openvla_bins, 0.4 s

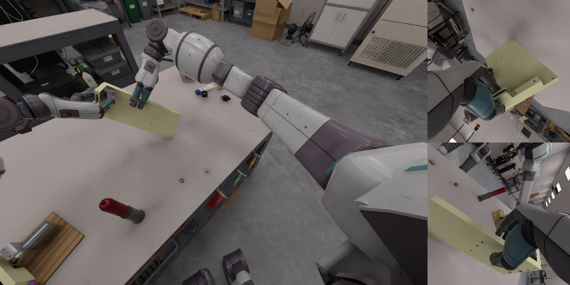R -303 -175 595, -57 58 58, 4 73 -69, 42, tips 21 27 153, 30 89 154, 6 89 154. L -416 -183 528, 2 -76 65, -87 -33 -36, 6, tips 21 -44 153, 30 -70 154, 5 -71 155. Base. Head -24 54. Camera 600, 0 -59 -81

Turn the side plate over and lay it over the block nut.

113 141 142 128 127 127 90 128 128 128 128 128 128 128 128 128 128 128 128 128 128 128 0 128 128 128 128 128 128 128 128 128 128 128 128 128 128
